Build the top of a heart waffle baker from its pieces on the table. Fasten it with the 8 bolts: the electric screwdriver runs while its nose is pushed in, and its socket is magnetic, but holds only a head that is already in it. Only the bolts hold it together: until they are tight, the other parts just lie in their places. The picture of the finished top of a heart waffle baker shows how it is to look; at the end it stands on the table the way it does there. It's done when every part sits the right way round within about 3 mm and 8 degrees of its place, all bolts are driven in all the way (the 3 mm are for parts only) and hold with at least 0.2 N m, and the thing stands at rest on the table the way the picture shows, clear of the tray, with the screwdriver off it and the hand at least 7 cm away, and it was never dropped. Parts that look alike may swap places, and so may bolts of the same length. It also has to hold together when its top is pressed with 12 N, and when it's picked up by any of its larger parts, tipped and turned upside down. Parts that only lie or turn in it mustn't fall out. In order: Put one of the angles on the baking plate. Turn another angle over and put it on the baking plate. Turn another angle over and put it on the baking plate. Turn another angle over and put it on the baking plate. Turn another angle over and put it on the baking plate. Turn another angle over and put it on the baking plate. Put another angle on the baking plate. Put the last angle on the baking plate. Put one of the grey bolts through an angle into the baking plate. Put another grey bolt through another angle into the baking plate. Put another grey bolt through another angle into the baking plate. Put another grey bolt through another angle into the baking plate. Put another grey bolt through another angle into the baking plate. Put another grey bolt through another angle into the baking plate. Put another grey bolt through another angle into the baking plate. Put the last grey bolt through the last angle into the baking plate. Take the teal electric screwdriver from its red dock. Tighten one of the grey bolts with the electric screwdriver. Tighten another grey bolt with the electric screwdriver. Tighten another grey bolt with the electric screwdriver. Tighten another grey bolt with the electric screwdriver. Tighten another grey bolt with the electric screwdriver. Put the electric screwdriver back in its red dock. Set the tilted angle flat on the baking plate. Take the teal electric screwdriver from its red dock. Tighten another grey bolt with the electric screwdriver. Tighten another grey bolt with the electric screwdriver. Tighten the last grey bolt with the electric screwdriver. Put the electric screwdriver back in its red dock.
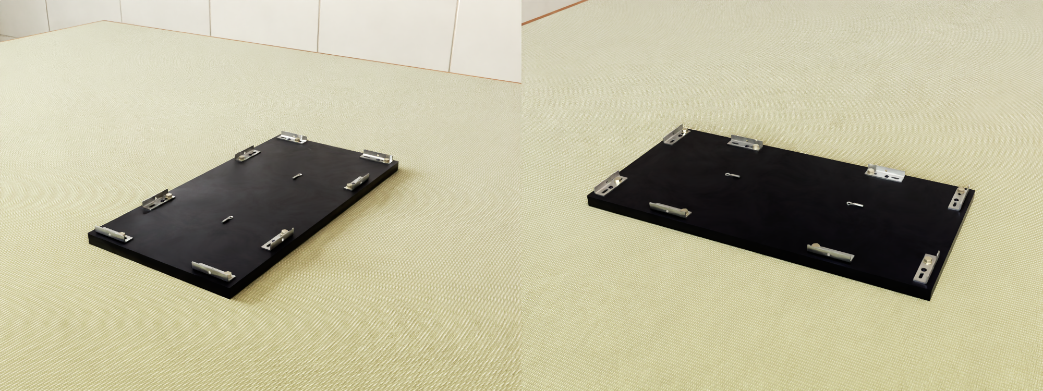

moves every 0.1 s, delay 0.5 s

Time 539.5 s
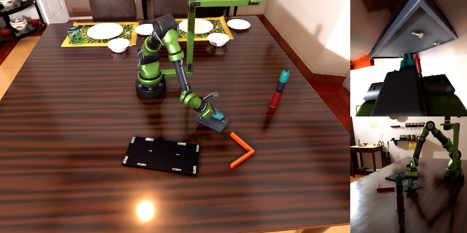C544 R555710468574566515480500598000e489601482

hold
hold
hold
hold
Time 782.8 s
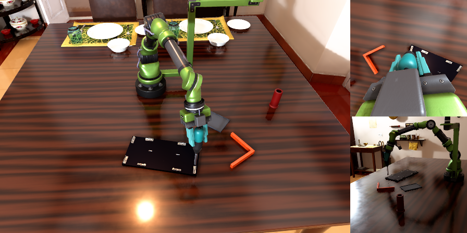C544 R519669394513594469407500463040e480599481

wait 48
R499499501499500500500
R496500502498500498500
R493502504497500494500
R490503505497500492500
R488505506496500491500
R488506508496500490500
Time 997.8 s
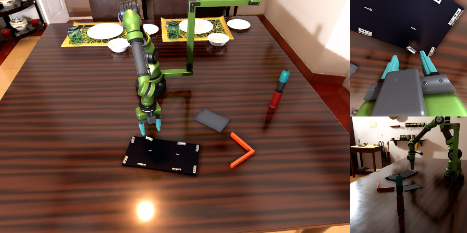C544 R472697434500600500405500468060e456591492

hold
hold
hold
hold
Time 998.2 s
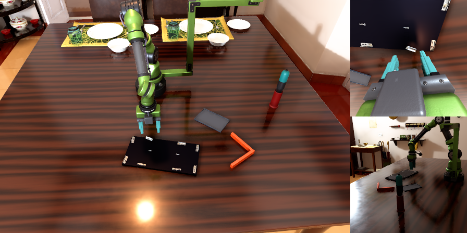C544 R472697434500600500400500492060e458590493

hold
R500500500500499500494
R500500500501498500500
R500501500501496500500
R500502501503488500504
R499502503506480501500
R499503503508473503500
R499503503508467504500
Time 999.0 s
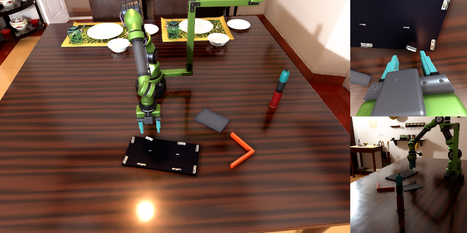C544 R472697434500600500400500492060e458590493

R498504503508465505500
R496504502508464506500
R496504502507464507500
R496503501506465508500
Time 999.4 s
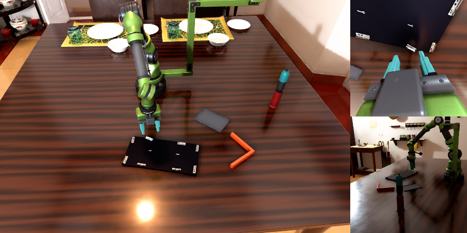C544 R472697435499600505403500474054e457592491

R496503500505464509500
R496503499503464510500
R497504498502465510500e508499501
R497503498501465510500
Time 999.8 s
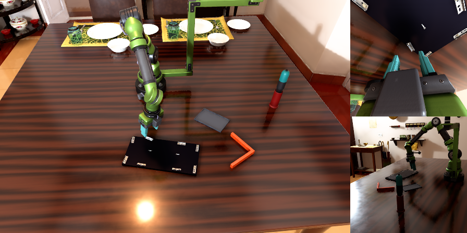C544 R471699436486598514430500429054e457595485

R497503498499464510500
R497503497497464510500
R499503496496465510500
R500502495495465509500
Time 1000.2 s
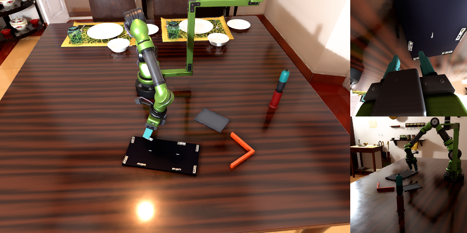C544 R469700436466594507478500402054e462596484

R501502495494465508500
R502502496493466507500e500495509
R502502498494472505500
R502502498495479503500
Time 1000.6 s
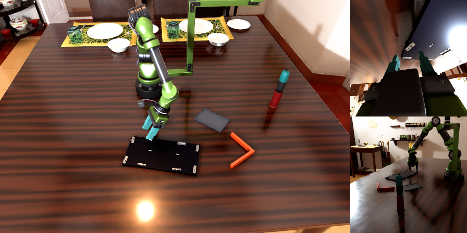C544 R468702435454587483533500406054e465594487

R502501498497487502500
R501501499498494501500
hold
R500500500
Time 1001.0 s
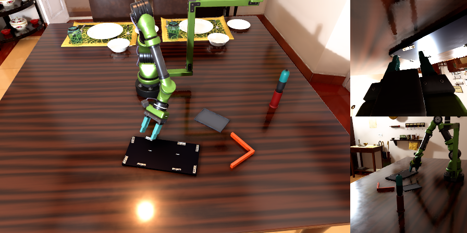C544 R468703433462577449580500441054e467591491

hold
hold
hold
hold
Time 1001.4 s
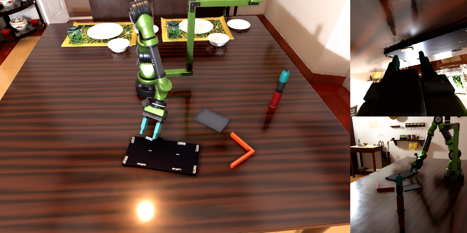C544 R469704432470574440589500455054e466590492

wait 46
R500501500500499500494
R500503500
R500504499
R500505499500500500504
R500505499
R500504499
R500503500
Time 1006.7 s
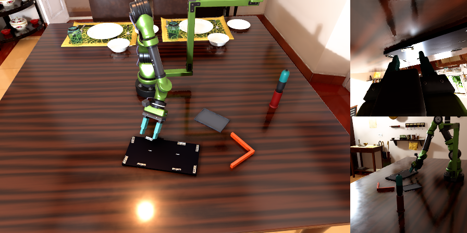C544 R469704432470574440590500455054e466590492

R500503500
hold
R499502500
R499502500
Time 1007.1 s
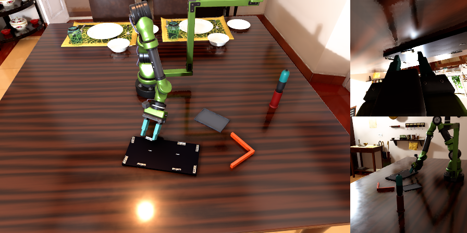C544 R469706432470574440590500456048e466592490

R500502501
R500502500
R500502500
R500500500
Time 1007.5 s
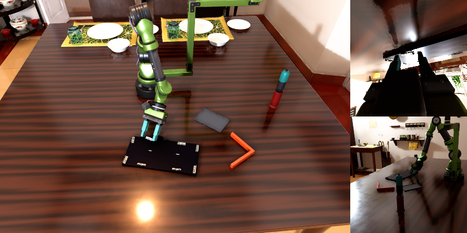C544 R469707432470574440590500456048e466593488

hold
hold
hold
hold
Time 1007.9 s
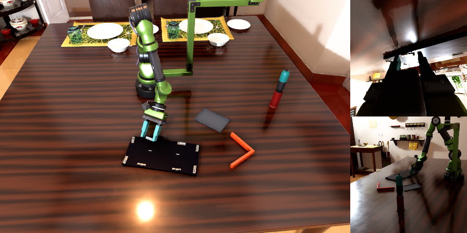C544 R469708432470574440590500456048e466593487

hold
hold
R500500500500500500495
hold
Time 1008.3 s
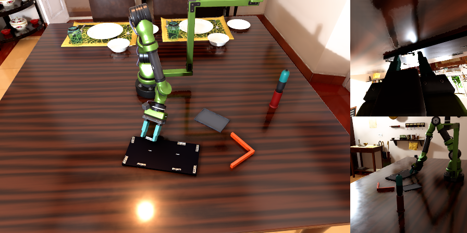C544 R469708432470574440590500456048e466593488

hold
hold
R500500500500500500495
R500500500500500500495
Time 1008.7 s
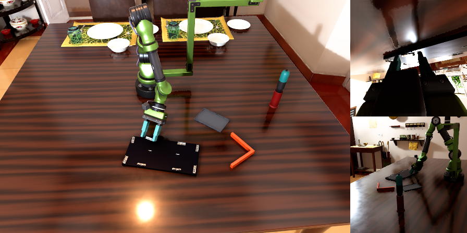C544 R469708432470574440590500456048e466593488

R500500500500500500495
R500500500500500500495
R500500500500500500495
hold
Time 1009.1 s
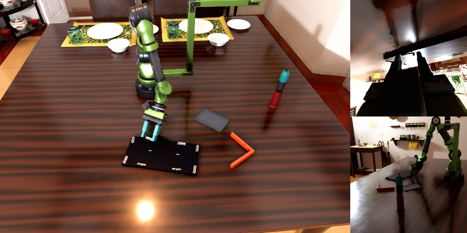C544 R469708432470574440590500456043e466593488

hold
hold
hold
hold
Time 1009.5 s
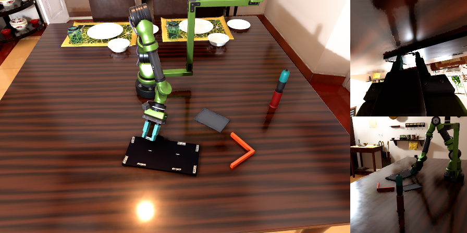C544 R469708432470574440590500456035e466593488

hold
hold
hold
hold
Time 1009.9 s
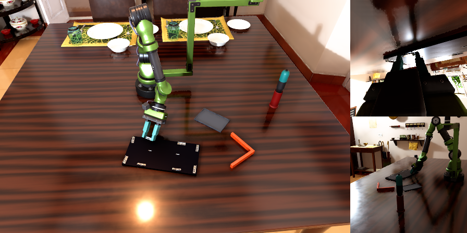C544 R469708432470574440590500456035e466593488

R500499500
R500498500501499500500
R500498500503499499500
R500498499506498497500
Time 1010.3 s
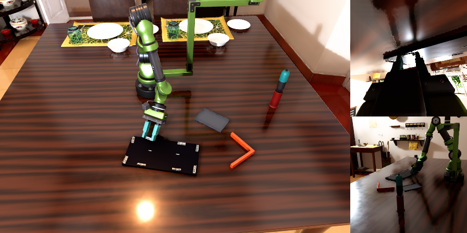C544 R469708432470574440590500456035e466593488

R500498499510495496500
R499498499512494495500
R500498499514494494500e490495510
R501498499514494495500e484499505
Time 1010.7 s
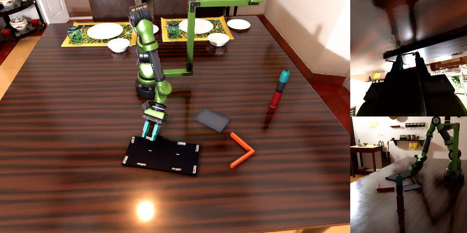C544 R469708432471575440590500456035e466593488

R501499499513494495500e477502499
R500501499514494495500
R500501499516493495500e466511490
R501501500518492495500
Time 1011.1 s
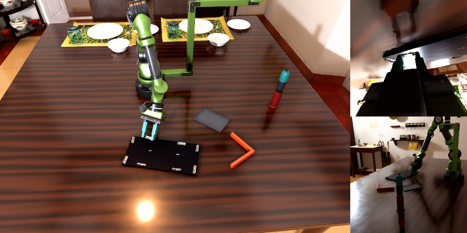C544 R469707432478584449592501462035e464590493

R501501500517492496500
R501501500514493497500e477517486
R501501500509495498500
R500501500505497499500
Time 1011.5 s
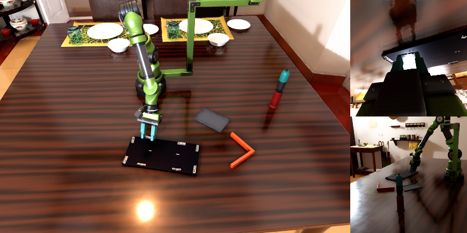C544 R469706431489594467595500470035e455591493

R500501500502499499505
hold
hold
hold
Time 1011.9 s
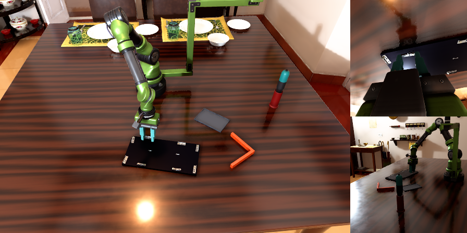C544 R469706431497599488598501479035e441598487

hold
hold
hold
hold
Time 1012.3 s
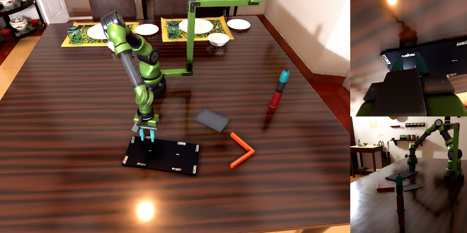C544 R469707431499600495599500483035e439600486

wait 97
R500501500
R501502501
R501502501
hold
R500501500
R500501500
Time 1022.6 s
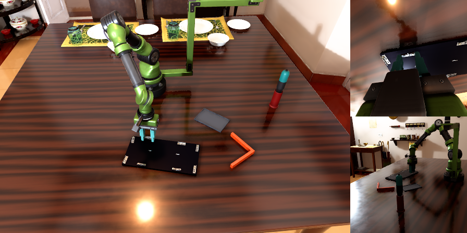C544 R469707431499600494599500483035e439600486

R500501500
R500501500
R500501500
R500501500
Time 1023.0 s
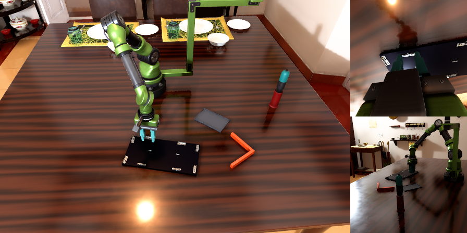C544 R469708431499600494599500483035e440600485

R500501500
hold
R500501500
hold
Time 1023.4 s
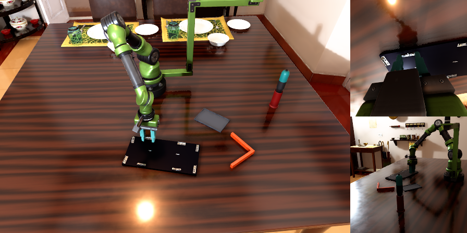C544 R469708431499600494599500483035e440600485

R500501500
R500501500
R500501500
hold
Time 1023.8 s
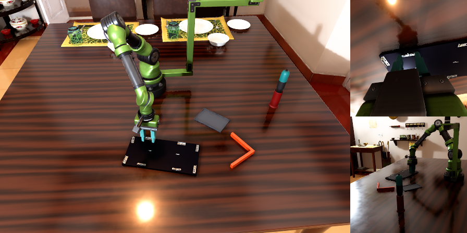C544 R469708431499600494599500483035e439600485

R500501500
hold
R500501500
R500501500
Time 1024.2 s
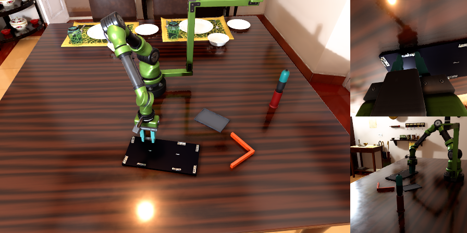C544 R469709431499600494599500483035e439600484

R500501500
hold
R500501500
hold
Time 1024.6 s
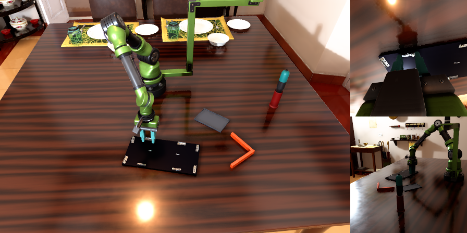C544 R469709431499600494599500483035e439601484

hold
hold
Re517493501
R500501500500500500514
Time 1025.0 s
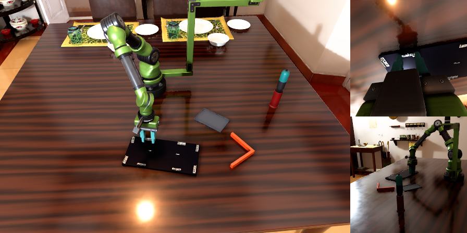C544 R469710431499600494599500483035e439601484

R500500500500500501512
hold
R500500500500500500500
hold
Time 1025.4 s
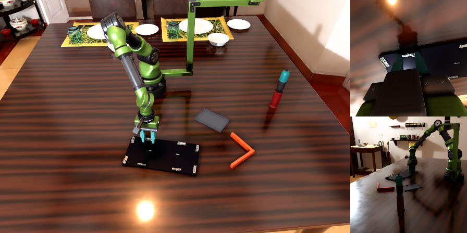C544 R469710431499600494599500483035e439601484

hold
hold
hold
hold
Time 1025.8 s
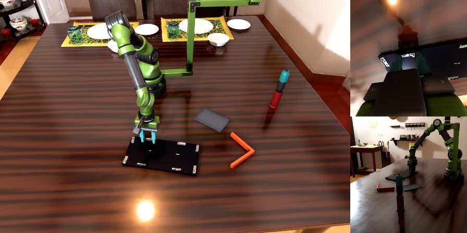C544 R469710431498600494599501483048e444599484

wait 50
R500498500
R500496501500500500513
R500489501500502500500
R500483500500504500500
R499484500500511500500
R498490500500519500500
R497496501501527500500
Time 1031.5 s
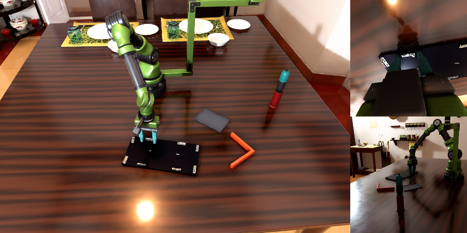C544 R469710431499600494599500483047e444599484

R496500502501532500500
R495500502500535500500
R495500502500535499500
R495500501500535499500
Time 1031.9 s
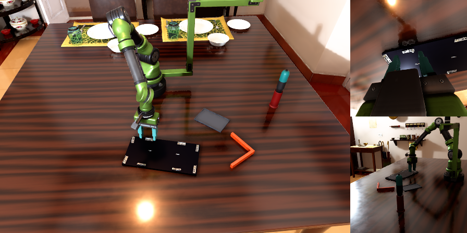C544 R469703431498600494597500474058e445596488

R495500501500536500500
R496500501500536500500
R496500501500535500500
R496500501501535500500
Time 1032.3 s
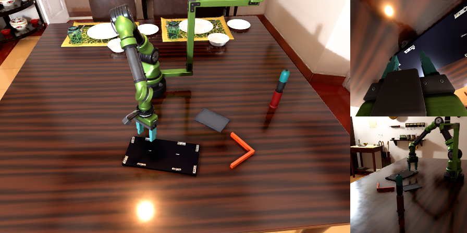C544 R468703432496600496579500439060e449594489

R496500502500535499500
R496500502500535499500
R496500501500535500500
R496500501500536500500
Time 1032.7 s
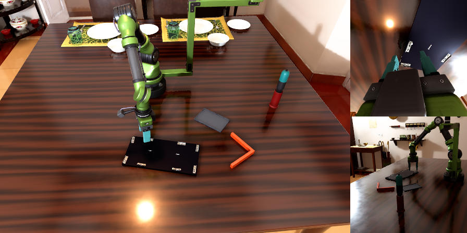C544 R465702432496600498528499404060e452593489

R496500502500536500500
R495500501500535500500
R496500501500535500500
R496500501499535500500
